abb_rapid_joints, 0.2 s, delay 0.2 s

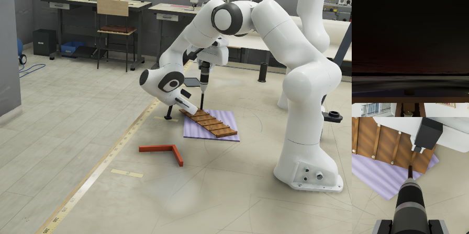R joints 43 0 -8 138 0 42 -25, 462 -79 212, 0 0 -100, 87 -50 1, 37. L joints 29 48 0 97 55 71 34, 507 -40 35, -60 -56 -57, 68 -73 0, 0. Camera 202 1715 701, 19 -91 -37, -97 -23 7
T_ROB_R: MoveAbsJ [42.9,0.3,-7.8,137.8,-0.5,41.9,-24.7], vmax, fine, tool0;
T_ROB_R: g_MoveTo 36.6;
T_ROB_L: MoveAbsJ [28.6,48.4,-0.2,97.0,55.2,71.1,34.4], vmax, fine, tool0;
T_ROB_L: g_MoveTo 0.0;

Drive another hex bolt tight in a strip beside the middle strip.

T_ROB_R: MoveAbsJ [42.9,-1.6,-7.5,137.1,-1.1,44.5,-23.8], vmax, fine, tool0;
T_ROB_R: g_MoveTo 0.0;
T_ROB_L: MoveAbsJ [28.4,47.3,-0.3,97.9,54.9,71.4,34.6], vmax, fine, tool0;
T_ROB_L: g_MoveTo 0.3;
